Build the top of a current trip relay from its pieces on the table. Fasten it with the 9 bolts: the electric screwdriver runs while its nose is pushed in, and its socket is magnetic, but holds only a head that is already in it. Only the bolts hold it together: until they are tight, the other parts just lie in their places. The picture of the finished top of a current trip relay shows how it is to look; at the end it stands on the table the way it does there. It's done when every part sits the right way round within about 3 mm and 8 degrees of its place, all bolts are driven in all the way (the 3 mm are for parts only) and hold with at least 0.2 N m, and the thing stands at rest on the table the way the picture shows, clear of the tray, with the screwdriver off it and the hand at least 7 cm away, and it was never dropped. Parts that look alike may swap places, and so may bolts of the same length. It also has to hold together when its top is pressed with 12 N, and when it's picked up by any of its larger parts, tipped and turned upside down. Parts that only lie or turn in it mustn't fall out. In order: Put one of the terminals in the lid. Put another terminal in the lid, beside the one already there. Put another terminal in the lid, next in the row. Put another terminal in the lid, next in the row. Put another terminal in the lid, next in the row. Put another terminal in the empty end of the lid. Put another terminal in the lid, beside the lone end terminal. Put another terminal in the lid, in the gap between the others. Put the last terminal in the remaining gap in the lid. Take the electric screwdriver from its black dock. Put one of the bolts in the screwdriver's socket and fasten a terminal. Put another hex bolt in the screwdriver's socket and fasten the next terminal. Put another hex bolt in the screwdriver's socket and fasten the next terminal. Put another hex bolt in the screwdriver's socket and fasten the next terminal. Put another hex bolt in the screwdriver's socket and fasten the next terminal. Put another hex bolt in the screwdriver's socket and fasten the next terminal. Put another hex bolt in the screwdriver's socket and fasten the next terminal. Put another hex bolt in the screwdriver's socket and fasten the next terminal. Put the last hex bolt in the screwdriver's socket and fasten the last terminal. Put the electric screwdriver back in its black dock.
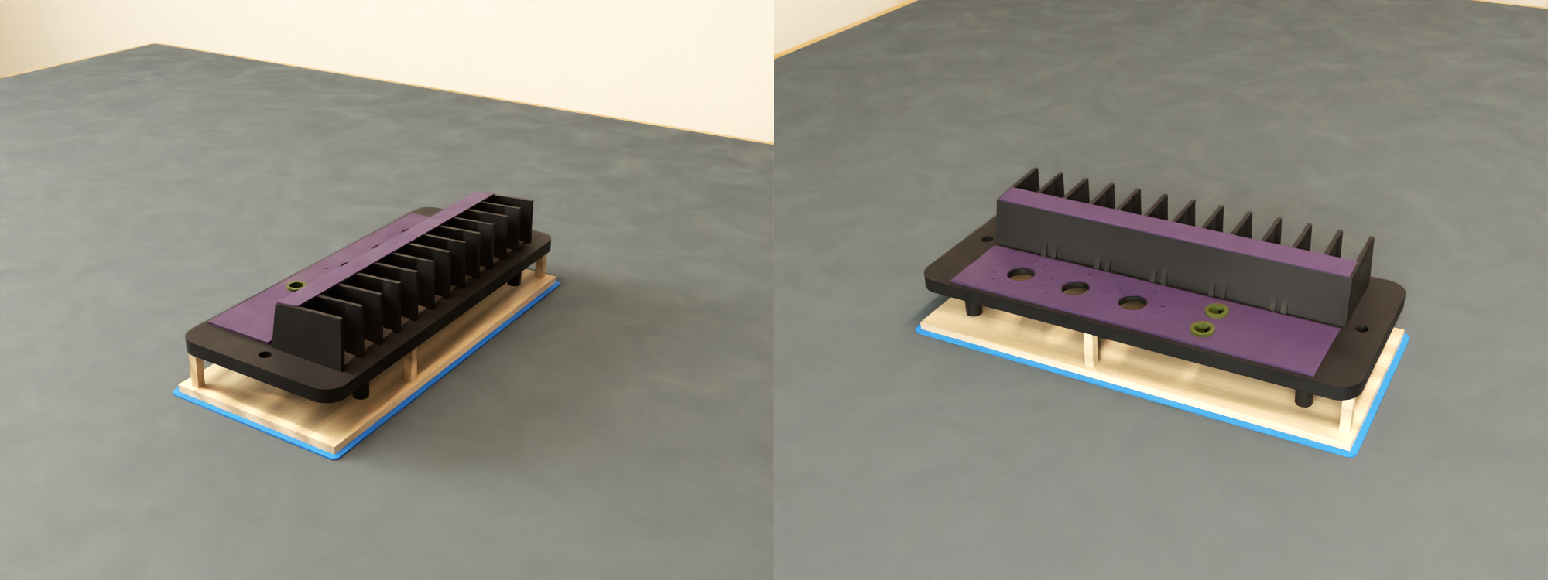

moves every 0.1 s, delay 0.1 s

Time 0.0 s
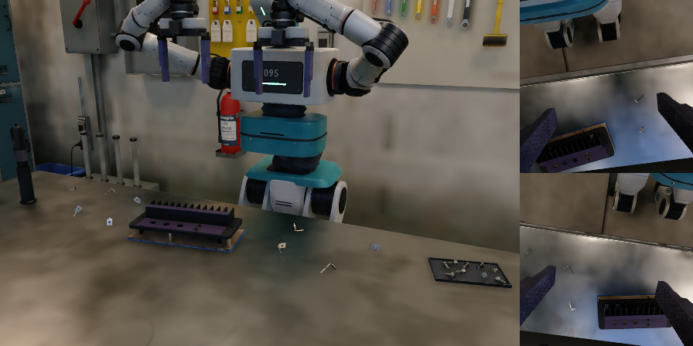C518 R447536583500600500590500457128e398503628 L517542557500600500591500458128e575508522

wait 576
R499500501 L499500500 B498500494
R497500505500502500500 L495500501500502500500 B494500480
R493500512500504500500e496500515 L489500503500504500500 B489500463
R490500518500506500500 L484499504500506500500 B484501449
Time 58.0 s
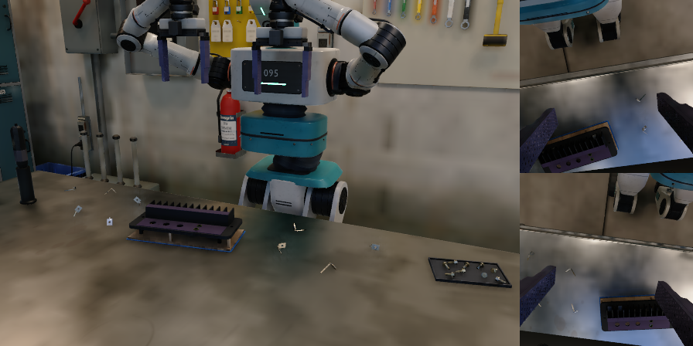C518 R445536589500600500588500452128e398503641 L513542559500600500588500452128e567508522

R491499519500506500500e497500523 L484500505500506500500 B481501440
R495499515500505500500 L488500505499504500500 B481501437
R498499509 L493500503499503500500 B482501440
R500500501500500500500 L499500500500501500500 B484501448
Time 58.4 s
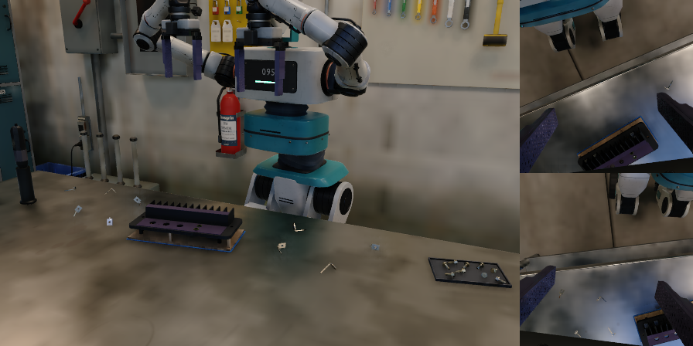C518 R440536620500600500572500430128e407503680 L498541573500600499573499431128e544508526

R502500493500498500500 L505500497501498501500 B488501461
R503500486500496500500 L510500494500496501500 B493500477
R504500480501494500500 L514501490500494500500 B501500495
R504501477501493500500 L516501490500493500500 B514500511
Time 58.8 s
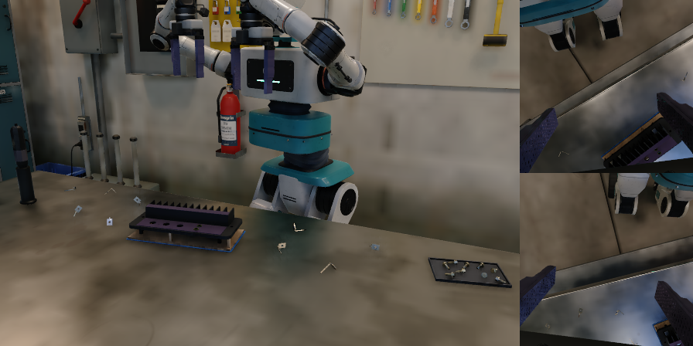C518 R443536629500600500567500426128e412502687 L497541578500600499568500427128e541508525

R504501475500493500500e498499475 L516501490501493500500 B530501525
R503501477500494500500 L514500491501494499500 B542501535
R502501482500495500500 L511500493501495499500 B547501540
R503500490500497500500 L508500497500496500500 B545501538
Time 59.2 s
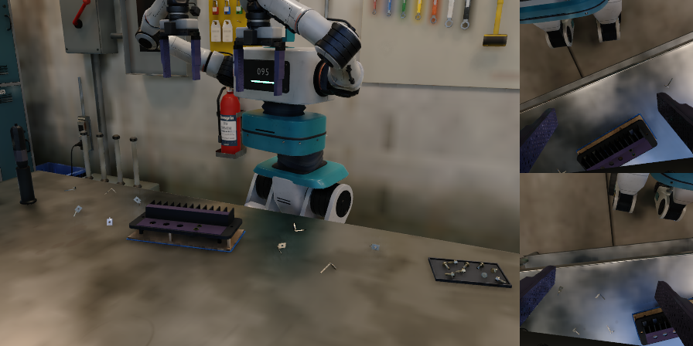C518 R437536601500600500580500440128e398501652 L500542562500600500580500440128e549509512

R502500498 L503500500 B535501529
R499500506500501500500 L497500502500502500500 B519501516
R497499513499504500500 L492499504500504499500
R496498515499505500500 L491498505499504500500
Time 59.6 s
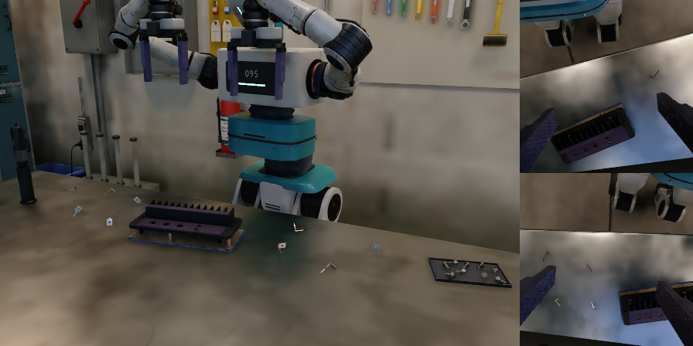C518 R432536583500600501584500446128e391502638 L498542549500600501585500447128e548509506

R496499512499503500500 L492499504499504500500
R497500505 L495501501
hold
L500500500
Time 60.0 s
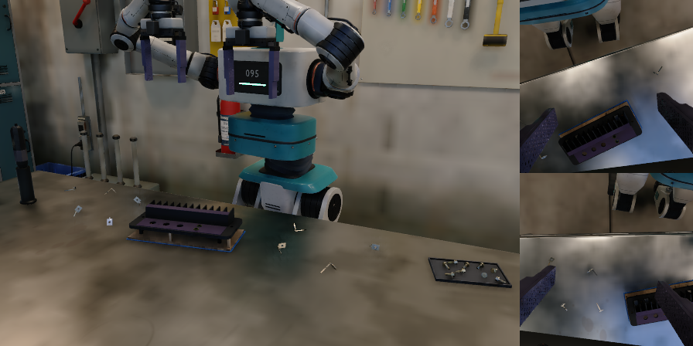C518 R431536589500600499582499443128e390503642 L496542551501600500582499443128e546509507

hold
R500501500501501500500
hold
R500500500500500500500
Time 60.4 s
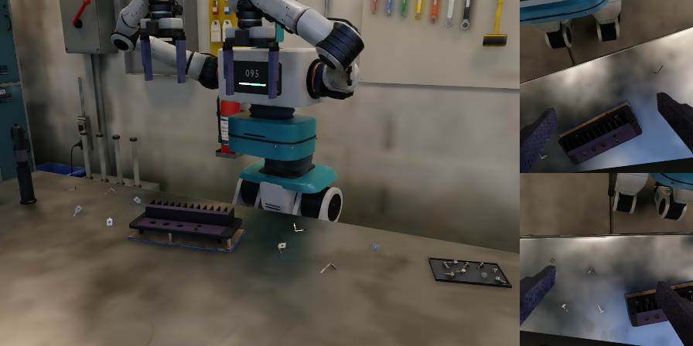C518 R431536588500600500582500442128e390502641 L495542551500600500582500443128e546509507

hold
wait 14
R499502499500502500460
R497506496499505500460e500500504
R495513491498511499460e500499509
